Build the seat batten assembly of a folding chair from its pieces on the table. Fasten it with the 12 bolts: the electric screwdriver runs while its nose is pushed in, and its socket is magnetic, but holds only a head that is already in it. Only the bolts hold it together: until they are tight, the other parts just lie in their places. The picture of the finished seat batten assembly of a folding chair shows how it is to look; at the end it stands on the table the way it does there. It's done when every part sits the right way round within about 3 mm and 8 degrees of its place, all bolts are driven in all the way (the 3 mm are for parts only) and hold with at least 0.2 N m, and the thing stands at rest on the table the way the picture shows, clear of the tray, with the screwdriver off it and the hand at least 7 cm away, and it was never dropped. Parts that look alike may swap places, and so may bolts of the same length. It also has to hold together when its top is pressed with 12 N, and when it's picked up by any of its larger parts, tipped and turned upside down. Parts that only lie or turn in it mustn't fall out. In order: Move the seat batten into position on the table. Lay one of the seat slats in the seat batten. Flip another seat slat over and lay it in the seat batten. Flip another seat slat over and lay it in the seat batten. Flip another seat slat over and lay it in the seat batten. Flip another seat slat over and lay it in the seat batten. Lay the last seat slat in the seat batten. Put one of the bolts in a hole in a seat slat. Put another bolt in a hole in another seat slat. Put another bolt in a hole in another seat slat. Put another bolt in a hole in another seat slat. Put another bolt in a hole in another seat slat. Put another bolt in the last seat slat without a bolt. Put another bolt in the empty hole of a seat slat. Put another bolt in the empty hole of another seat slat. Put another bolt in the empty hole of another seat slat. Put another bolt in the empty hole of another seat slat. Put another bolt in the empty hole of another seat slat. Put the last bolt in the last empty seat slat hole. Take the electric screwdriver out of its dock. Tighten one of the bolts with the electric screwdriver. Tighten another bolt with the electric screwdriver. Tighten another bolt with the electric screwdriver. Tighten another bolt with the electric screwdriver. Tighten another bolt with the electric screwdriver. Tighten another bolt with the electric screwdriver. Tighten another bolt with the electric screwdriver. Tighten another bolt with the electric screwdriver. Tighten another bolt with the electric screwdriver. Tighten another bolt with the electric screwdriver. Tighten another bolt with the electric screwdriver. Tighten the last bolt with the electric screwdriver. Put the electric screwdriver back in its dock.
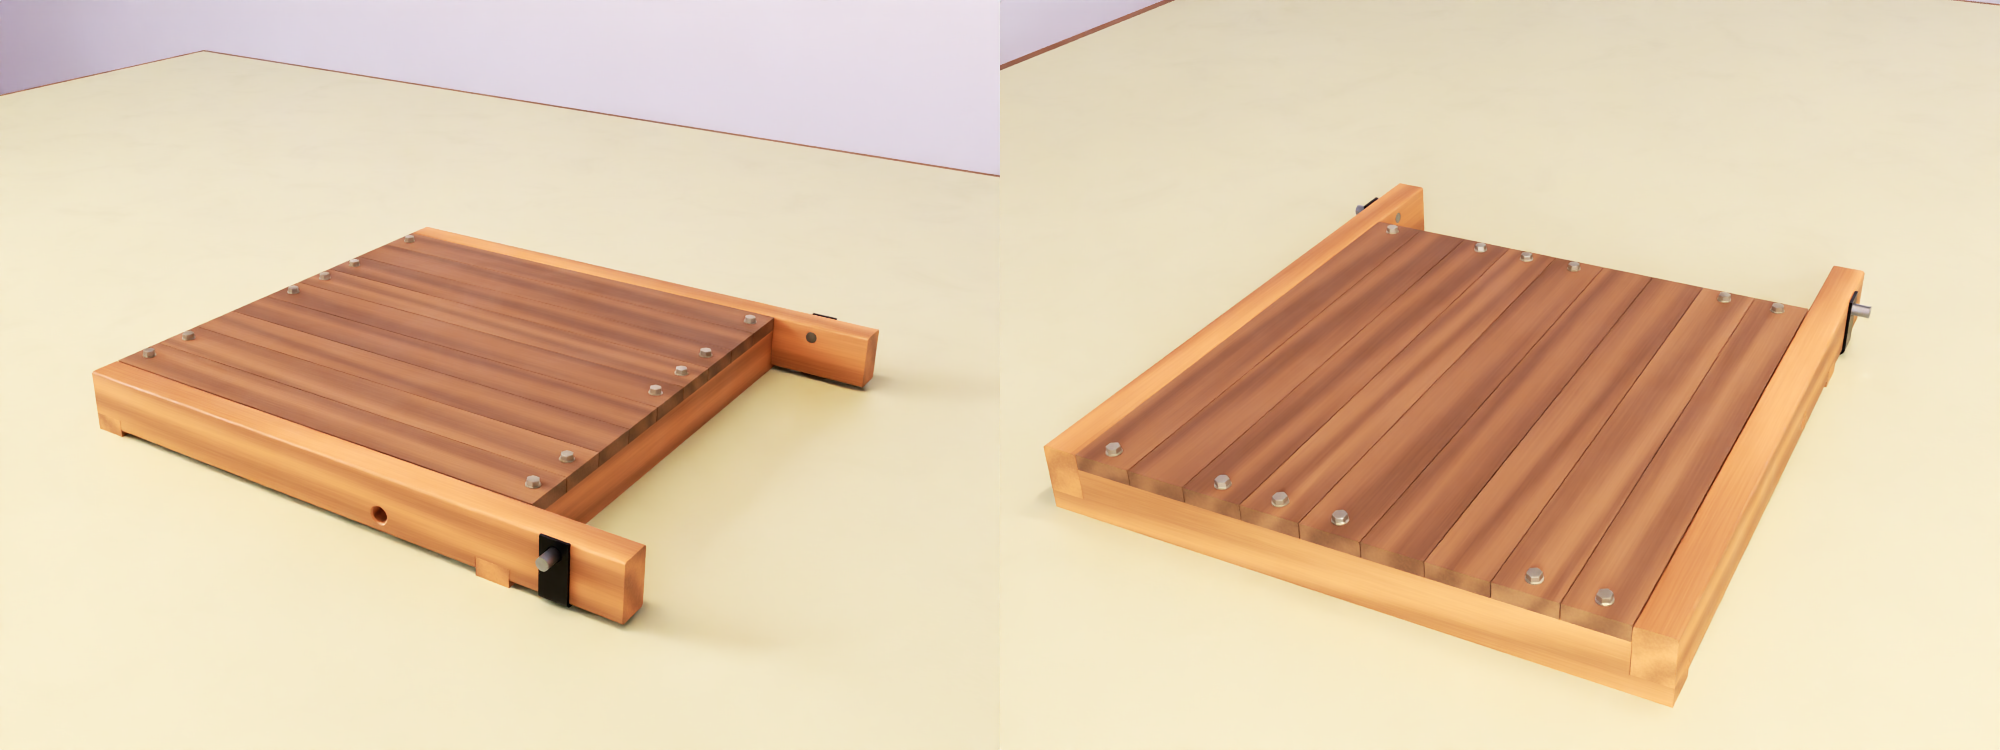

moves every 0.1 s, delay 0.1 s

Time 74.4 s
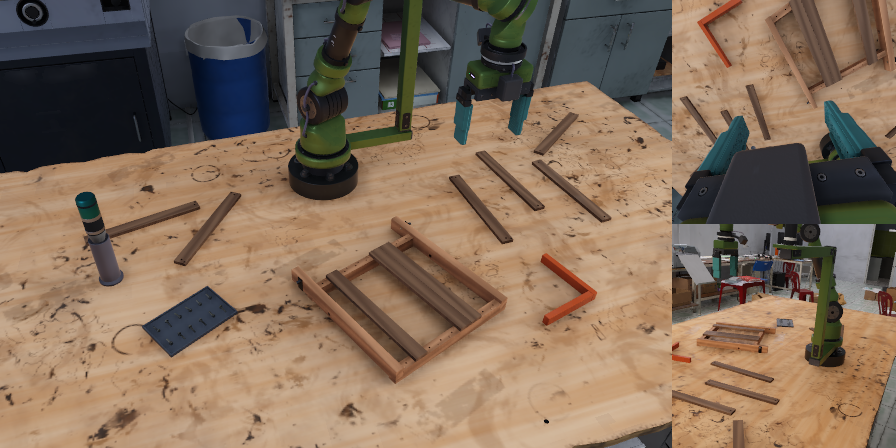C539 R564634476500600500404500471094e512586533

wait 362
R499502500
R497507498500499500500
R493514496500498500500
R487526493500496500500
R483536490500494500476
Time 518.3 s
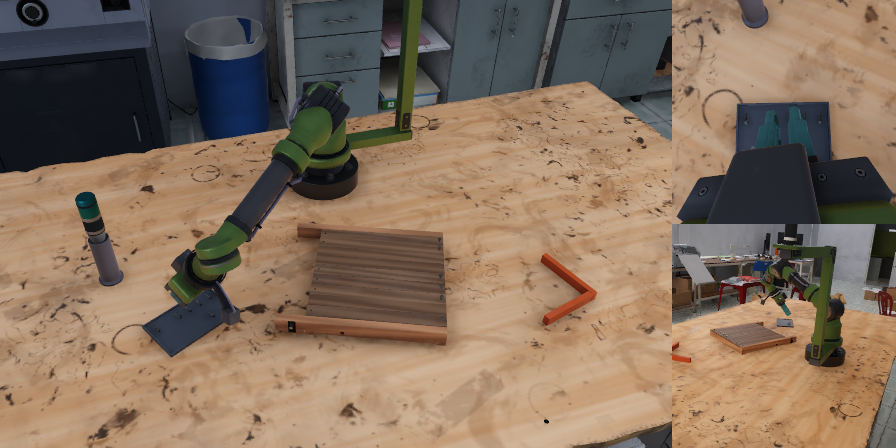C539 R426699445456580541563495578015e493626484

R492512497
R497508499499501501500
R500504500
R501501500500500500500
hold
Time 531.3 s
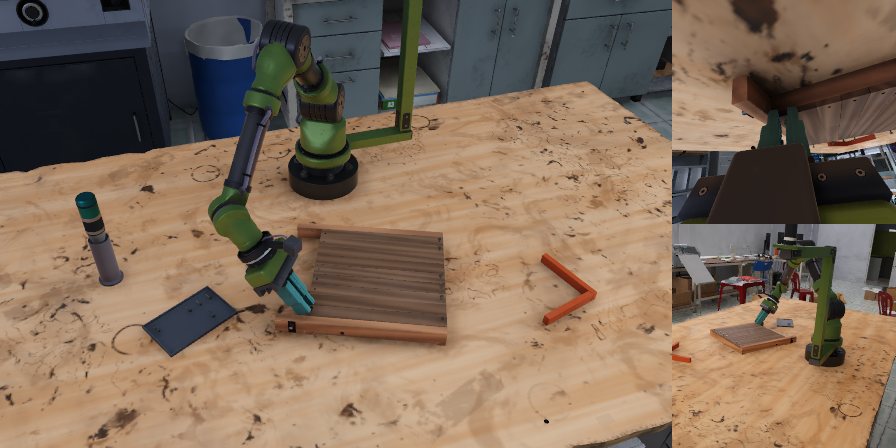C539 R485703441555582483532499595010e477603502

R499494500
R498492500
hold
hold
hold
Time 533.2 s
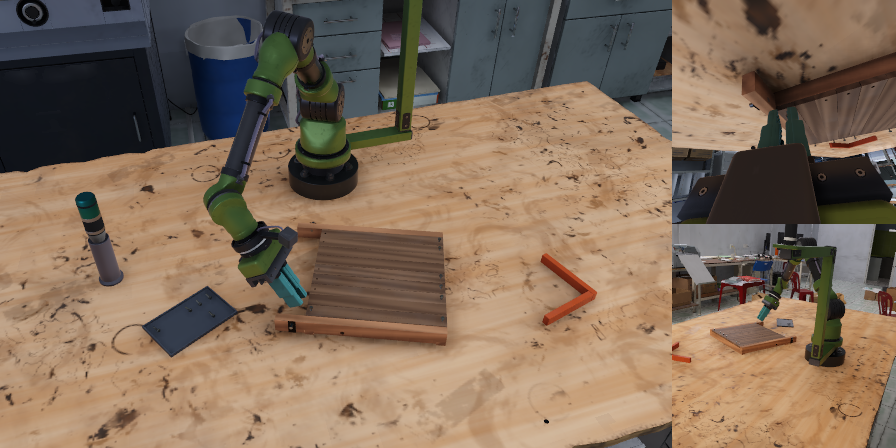C539 R480699441548586483534499594010e479600505

R460502503510509523500
R460502503511509524500
R461502504512508524500
R461502505513508524500
R462502505514509523500
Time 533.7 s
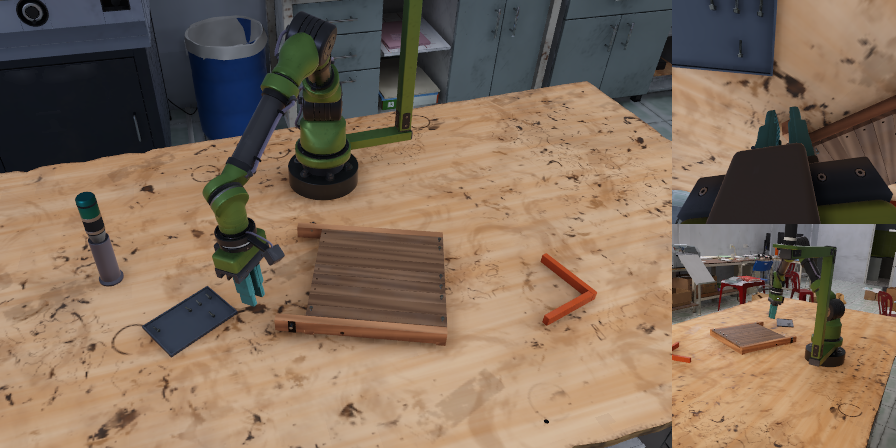C539 R459699444507600498549499587015e489602502

R462502505515509523500
R462502505515509522500
R463502505514508521500
R465503506514507519500
R471504505512506515500
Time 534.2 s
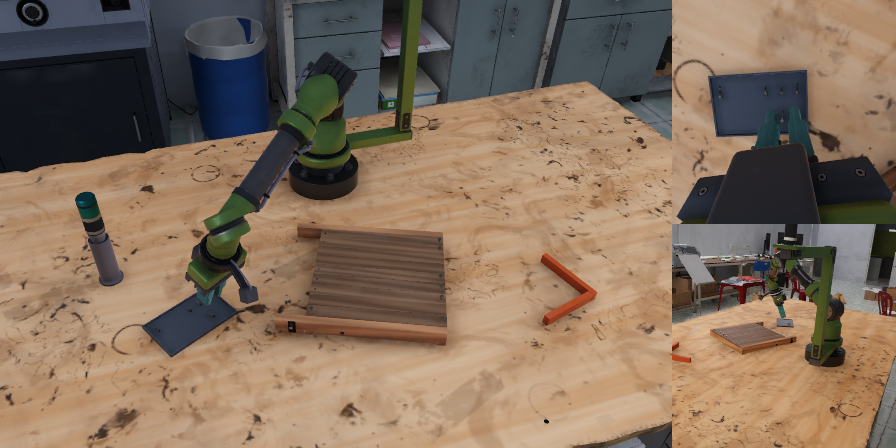C539 R438700446468591527563499577015e497617489

R478505503509505511500
R487507502505502506500
R495507501502501502500
R499504500
hold
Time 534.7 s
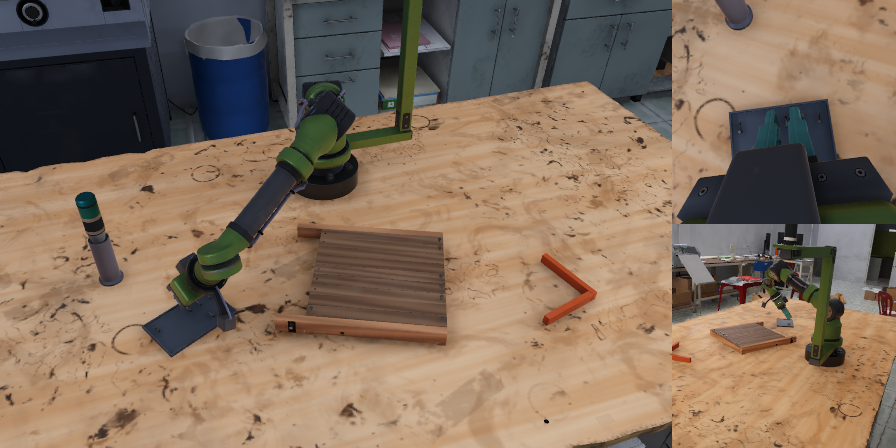C539 R428703448456580542569500572015e495629483

hold
R500500500
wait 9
R500500500500500501497
R500502500502499503500
R500505500505498505507
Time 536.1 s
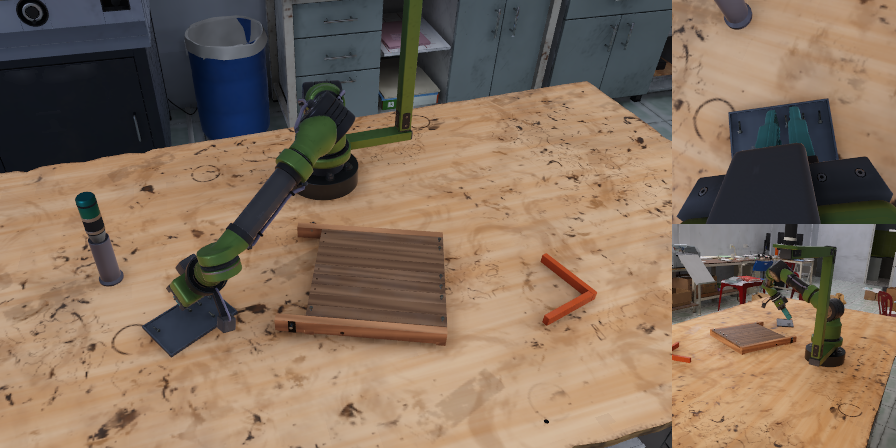C539 R428703448456580542569500572015e495629483

R500508499507497508500
R501510499508496509500
R501510499505497506500
R500508500502499503500
R500504500
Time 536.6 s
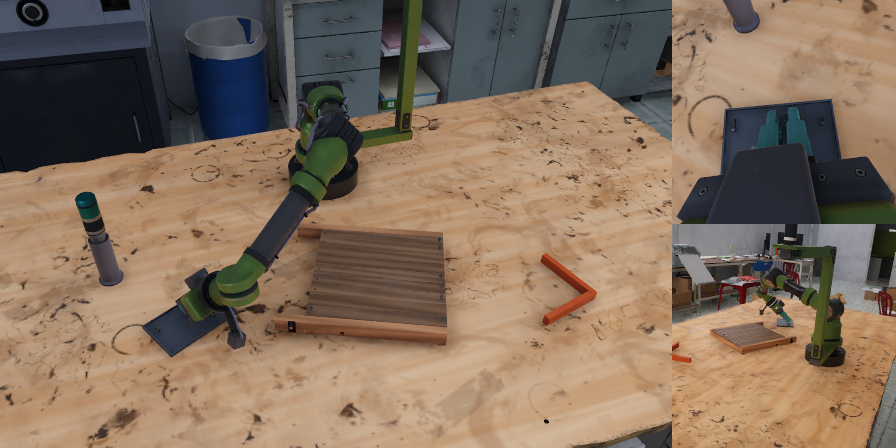C539 R428708448445569548565500576012e499638480

R500501500500500500488
hold
hold
hold
hold
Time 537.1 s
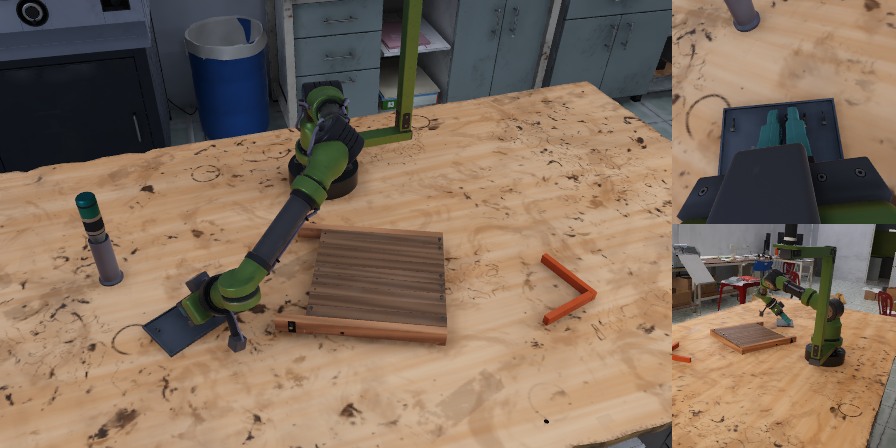C539 R428709448444568548565500576007e499639480

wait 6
Re503504499
hold
hold
R500498500
R501493500
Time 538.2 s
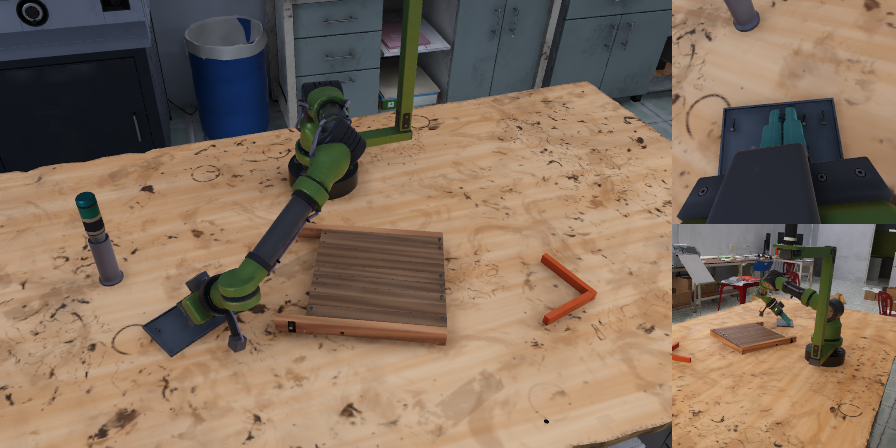C539 R428709448444568548565500576006e500640480

R506489501498499496500
R516488502494496489500
R526490503491493483500
R532493503490492479500
R533495503489492477500
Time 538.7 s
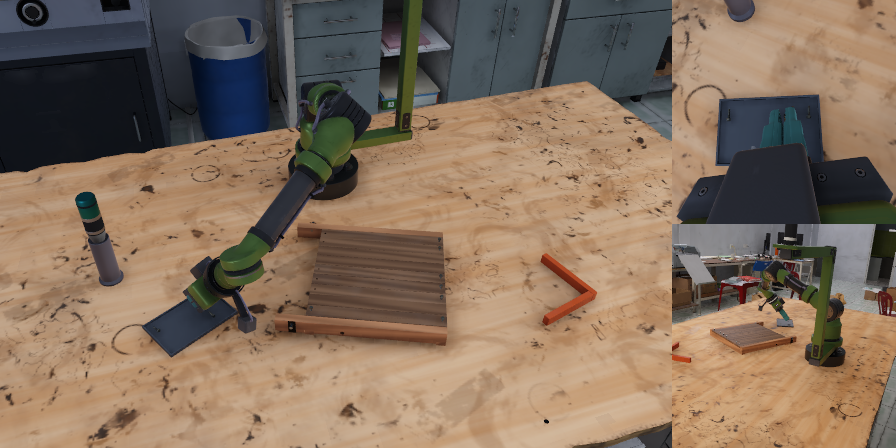C539 R435704449452579539560497580006e503627485

R533497504489491476500
R532497504489491476500
R531497504490491476500
R532496503490491475500
R533496503490490475500
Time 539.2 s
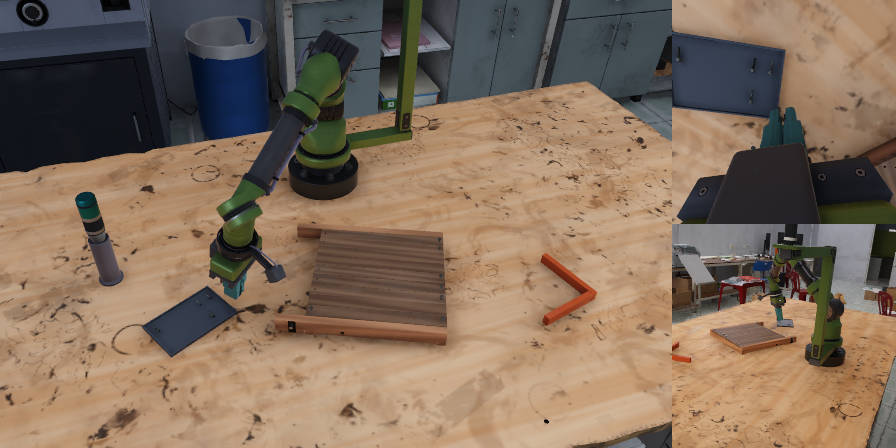C539 R451702450484597517545492589006e496606498

R533496504490490476500
R533495504491491476500
R534495504491491476500
R534495505492491476500
R532496505493492479500
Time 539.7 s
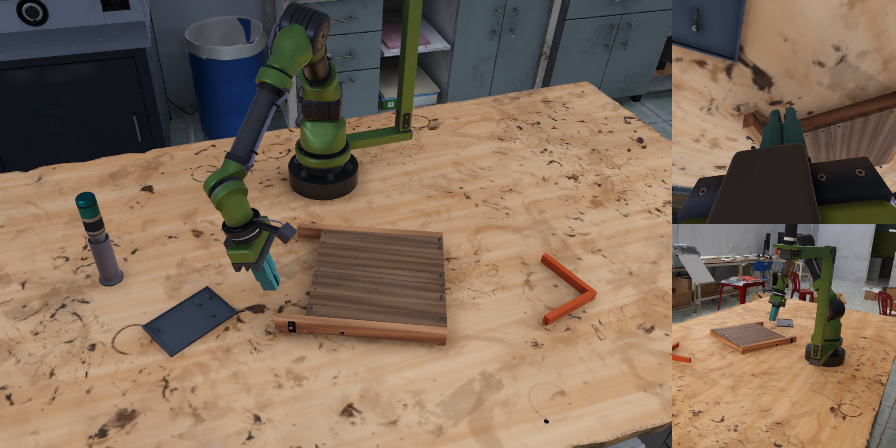C539 R471700452531595498523495597006e484598507

R526498504494494483500
R519501503496496488500
R510505502498498493500
R503506501
hold
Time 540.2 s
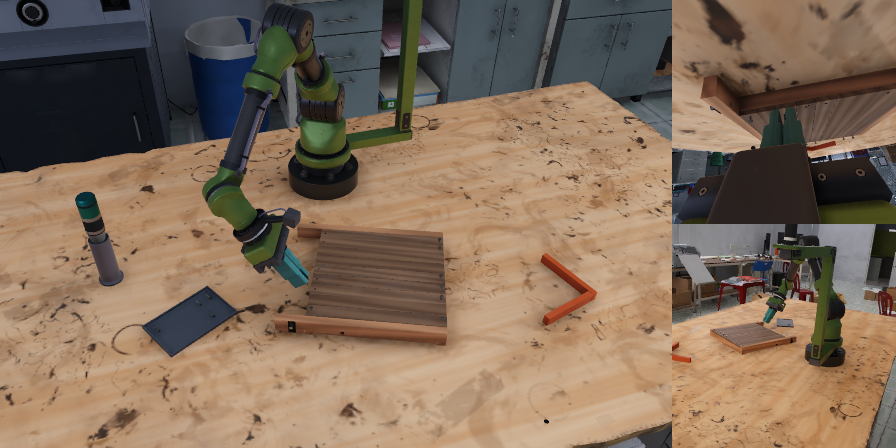C539 R483699454556582493512500599006e478598507

hold
hold
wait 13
R502500500
R506501500
R509503500
